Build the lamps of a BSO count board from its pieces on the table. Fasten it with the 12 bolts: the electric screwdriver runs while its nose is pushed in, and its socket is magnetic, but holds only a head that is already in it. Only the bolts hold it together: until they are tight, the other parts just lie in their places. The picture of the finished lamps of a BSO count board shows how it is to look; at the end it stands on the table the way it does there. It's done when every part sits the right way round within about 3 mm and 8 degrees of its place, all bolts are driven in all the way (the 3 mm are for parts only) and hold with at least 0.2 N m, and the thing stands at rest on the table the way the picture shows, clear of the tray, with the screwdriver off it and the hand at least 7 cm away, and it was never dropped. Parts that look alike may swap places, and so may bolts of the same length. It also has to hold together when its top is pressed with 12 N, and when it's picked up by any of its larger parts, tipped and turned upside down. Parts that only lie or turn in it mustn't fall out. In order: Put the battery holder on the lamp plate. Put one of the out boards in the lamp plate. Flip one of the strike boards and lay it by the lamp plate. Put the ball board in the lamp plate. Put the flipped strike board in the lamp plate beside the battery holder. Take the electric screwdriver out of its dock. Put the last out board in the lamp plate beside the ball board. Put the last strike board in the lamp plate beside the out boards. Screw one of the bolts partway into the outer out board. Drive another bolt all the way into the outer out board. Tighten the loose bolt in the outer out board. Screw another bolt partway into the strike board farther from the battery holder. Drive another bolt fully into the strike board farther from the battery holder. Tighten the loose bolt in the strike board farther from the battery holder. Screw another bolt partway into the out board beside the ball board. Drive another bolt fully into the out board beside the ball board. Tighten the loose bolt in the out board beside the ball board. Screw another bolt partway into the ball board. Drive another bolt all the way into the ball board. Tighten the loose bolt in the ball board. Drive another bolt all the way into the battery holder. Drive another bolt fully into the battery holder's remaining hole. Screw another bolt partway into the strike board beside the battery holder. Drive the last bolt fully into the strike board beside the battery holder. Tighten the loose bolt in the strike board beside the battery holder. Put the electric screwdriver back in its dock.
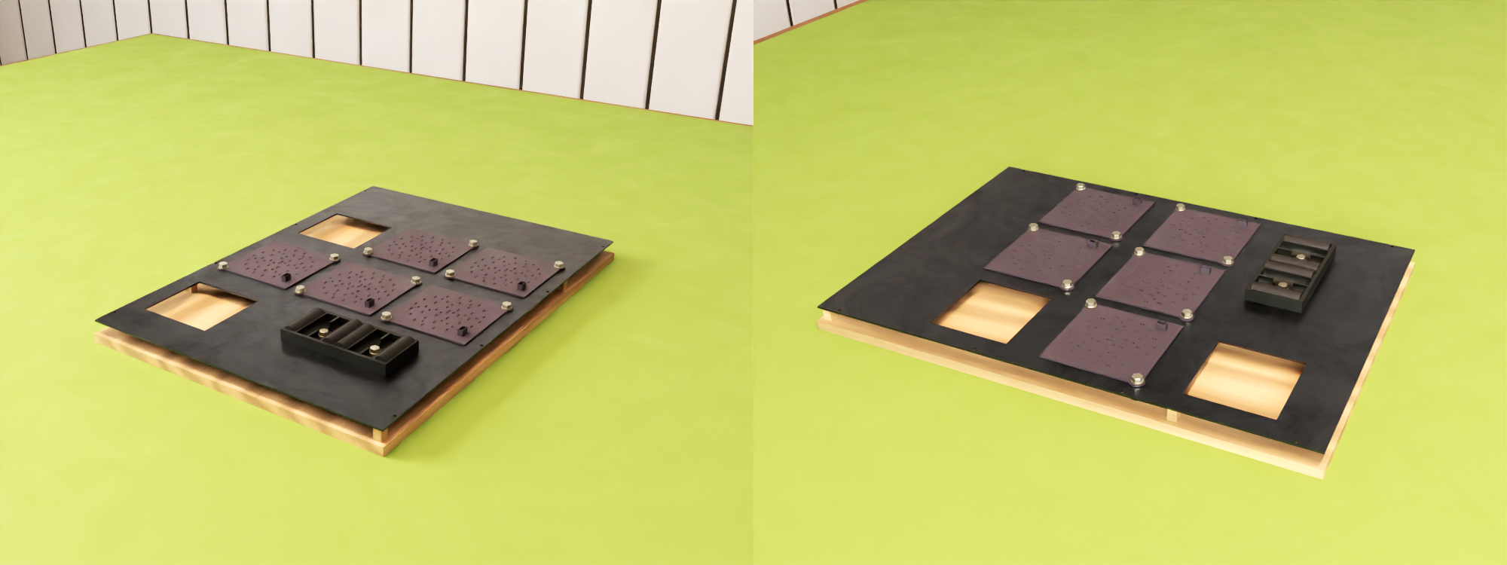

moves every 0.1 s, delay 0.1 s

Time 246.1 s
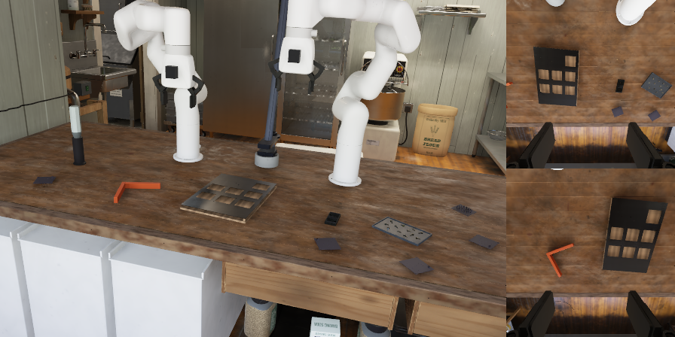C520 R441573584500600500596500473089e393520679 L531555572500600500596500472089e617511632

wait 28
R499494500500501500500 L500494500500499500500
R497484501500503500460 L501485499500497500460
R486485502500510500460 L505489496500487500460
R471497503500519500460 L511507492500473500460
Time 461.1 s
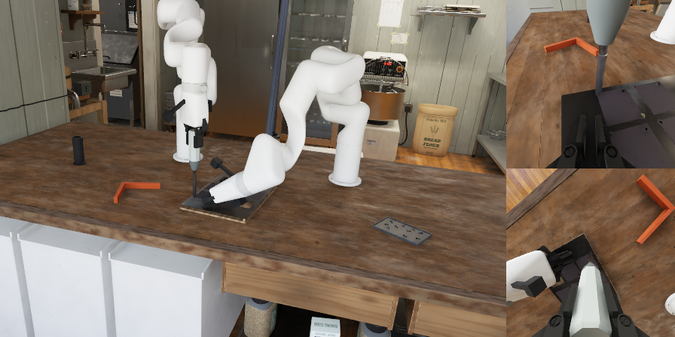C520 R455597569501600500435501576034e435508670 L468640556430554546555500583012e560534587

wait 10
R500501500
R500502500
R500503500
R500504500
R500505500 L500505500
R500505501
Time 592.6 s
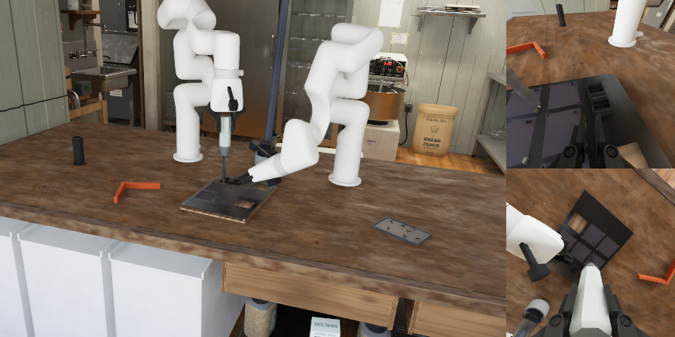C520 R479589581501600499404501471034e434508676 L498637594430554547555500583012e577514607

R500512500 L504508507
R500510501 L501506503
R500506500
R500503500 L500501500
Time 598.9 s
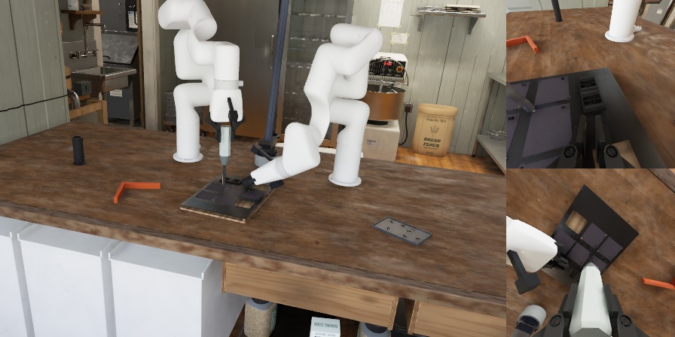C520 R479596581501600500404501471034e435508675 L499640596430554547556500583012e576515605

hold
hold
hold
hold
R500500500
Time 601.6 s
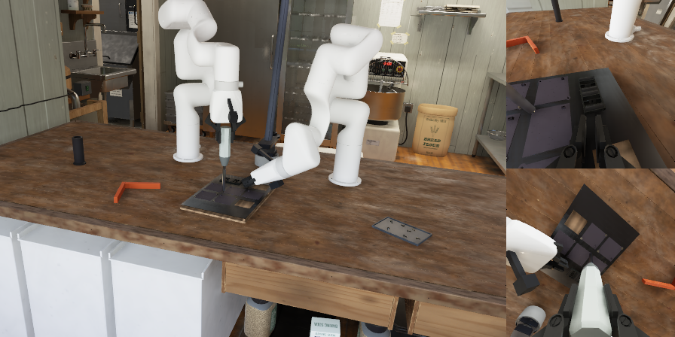C520 R479597581501600500404501471034e435508675 L499640596430554547556500583012e576515605

hold
R499499500
hold
R500500500
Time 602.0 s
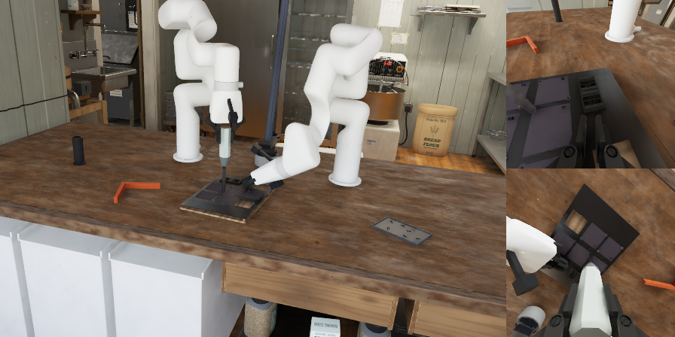C520 R479597581501600499404501471034e435508675 L499640596430554547556500583012e576515605

R500500500501500500500
hold
R500500500
hold
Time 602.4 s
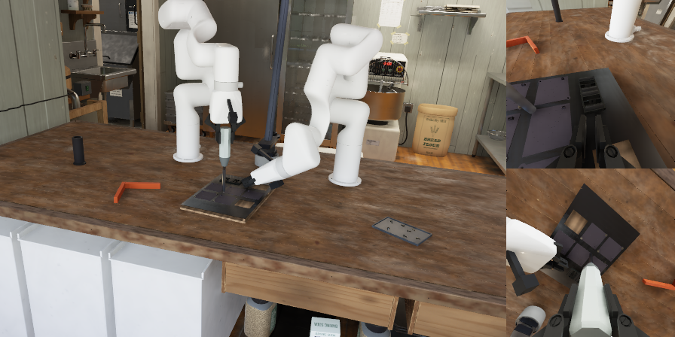C520 R479597581501600500404501471034e435508675 L499640596430554547556500583012e576515605

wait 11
R500501500
R500502500 L500503500
R500504500
R500505501
R500505501
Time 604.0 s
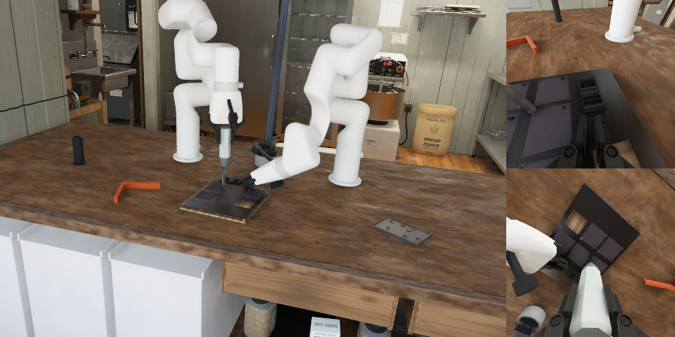C520 R479598581501600500404501471034e435508674 L499640596430554547556500583012e576515605

L500502500
hold
hold
hold
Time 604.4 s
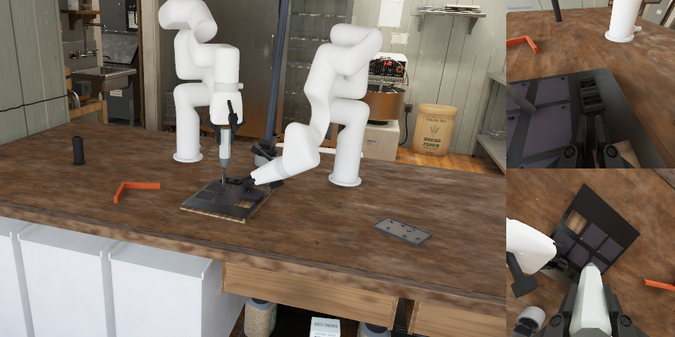C520 R479598581501600500404501471034e435508674 L499640596430554547556500583012e576515605

hold
hold
hold
hold
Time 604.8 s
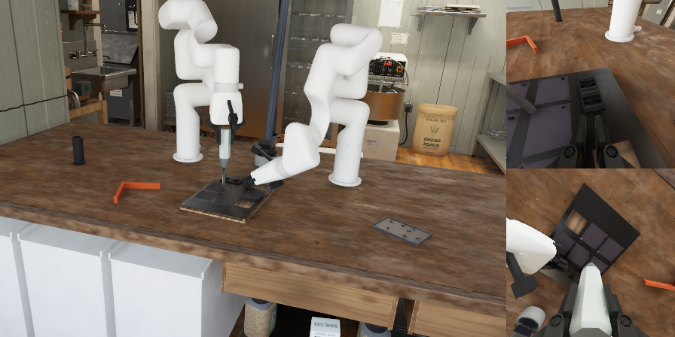C520 R479598581501600500404501471034e435508674 L499640596430554547556500583012e576515605

hold
hold
hold
R500502501
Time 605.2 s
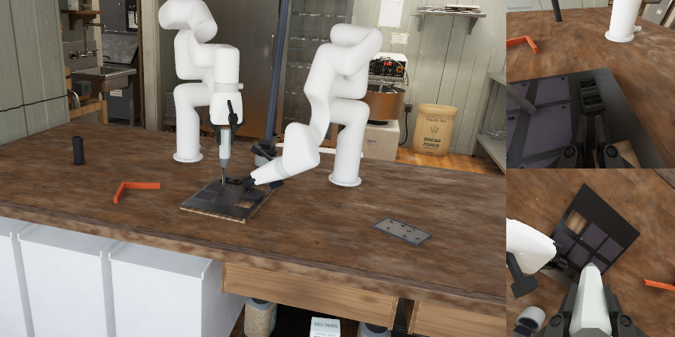C520 R479598581501600500404501471034e435508674 L499640596430554547556500583012e576515605

R500501501
hold
R500501501
hold
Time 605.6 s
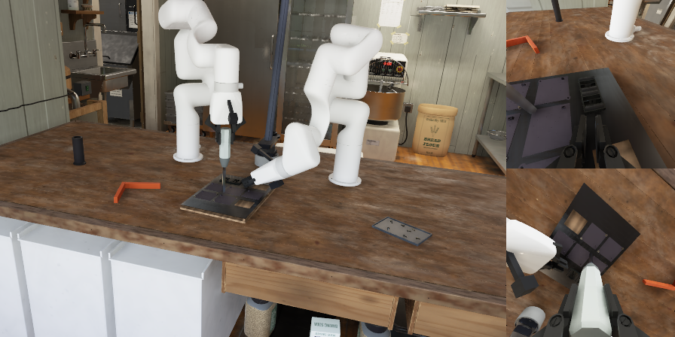C520 R479598581501600500404501471034e435508674 L499640596430554547556500583012e576515605

hold
hold
hold
R500501500
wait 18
R500500501
R499498501
R500497500
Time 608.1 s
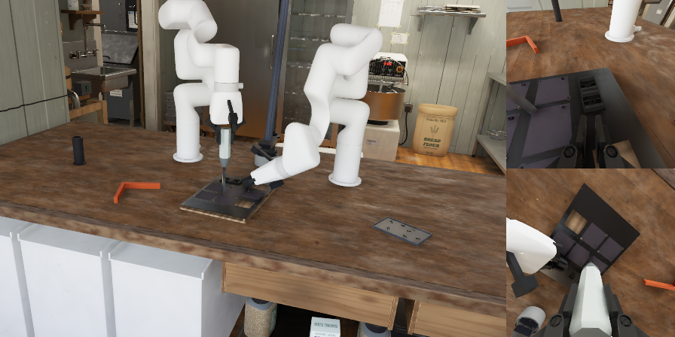C520 R479598581501600499404501471034e435508675 L499640596430554547556500583012e576515605

R500495500
R500493500
R500491500
R500492499
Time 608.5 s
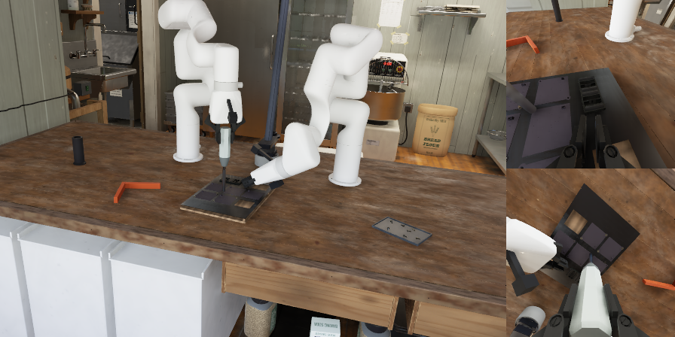C520 R479597581501600500404501471034e435508675 L499640596430554547556500583012e576515605

R500492499
R500487499 L504496498
R501481499 L510488495500501499497
R501477499 L515480491499503499507
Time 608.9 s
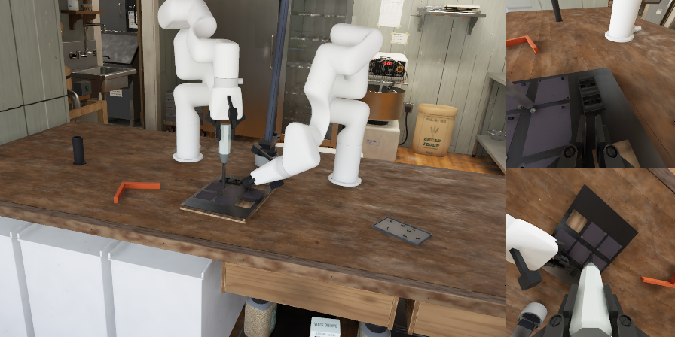C520 R479593581501600500404501471034e434508676 L500639595431555547556500583012e577514608

R500475500 L520477489498506498500
R499475500 L525474487497510496500
R500478499 L529474487496514494500
R500485499 L530475486495516494500
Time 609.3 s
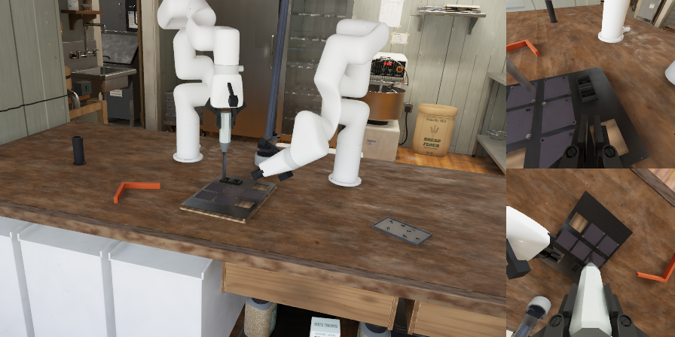C520 R479583581501600500404501471034e434508677 L510629590438560551564501577009e584510617

R501489500 L532477485494517494500
R500495501 L532480486494517494500
L533482485494517494500
L533485485493516494500
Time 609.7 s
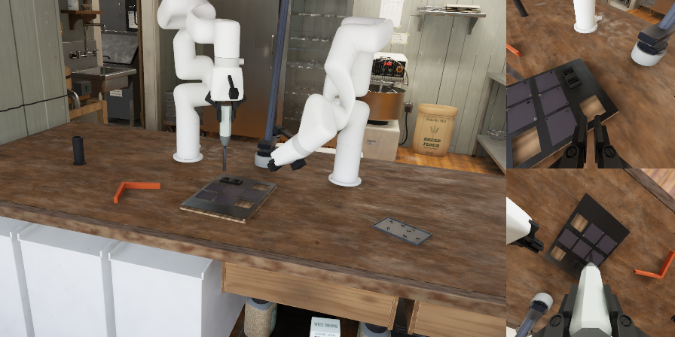C520 R479579581501600500404501471034e433508678 L523619584457569557580501559009e588509622

L535487484492516495500
L535491484492517495500
L537494482491516495500
L537497482491515496500
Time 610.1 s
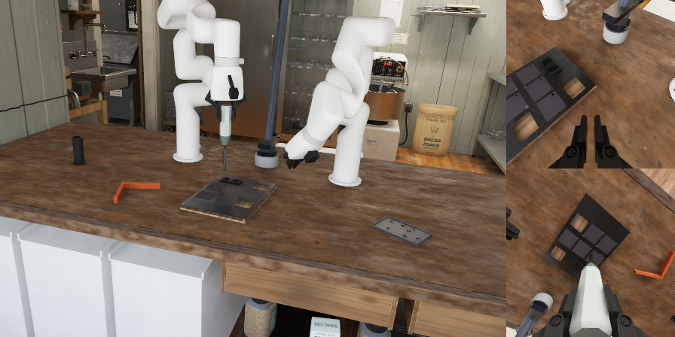C520 R479579581501600500404501471034e433508678 L539615577476579556592501539009e590508625

L538499481490515496500
L540501481489515496500
L540500480489515497500
L543501479488514497500
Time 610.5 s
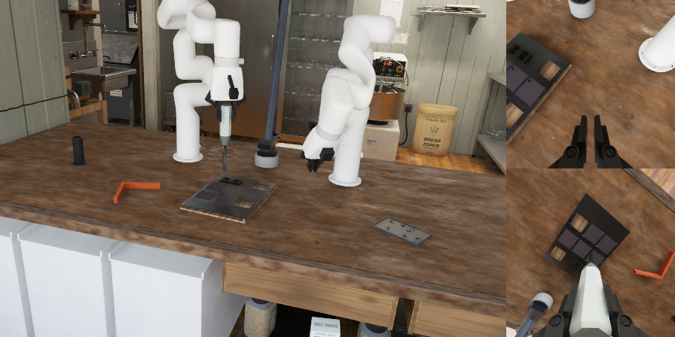C520 R479579581501600500404501471034e433508678 L556614569491588547598501518009e592508629

L544501478487513498500
L546501477487513499500
L546502477487512499500
L543505478487510499500e515501511
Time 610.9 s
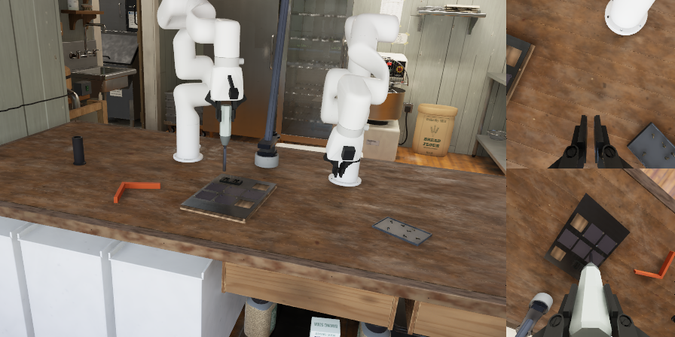C520 R479579581501600500404501471034e433508678 L575615560499595531600501498009e595508635

L541509480487508500500e530502506
L538513481488507501500e539504502
L540519481488506501500e543507499
L540525481488505501500e542509496
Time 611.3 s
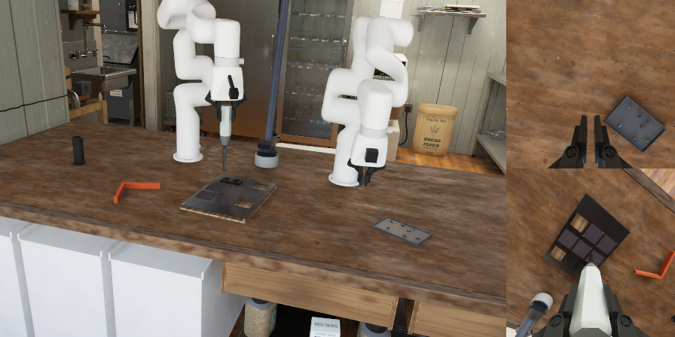C520 R479579581501600500404501471034e433508678 L592619550501599513599500487009e609509636

L538529482488504502500e537510493
L533529484490504502500e530510490
L525527488492503501500e521508488
L517524491494502500500e514506487
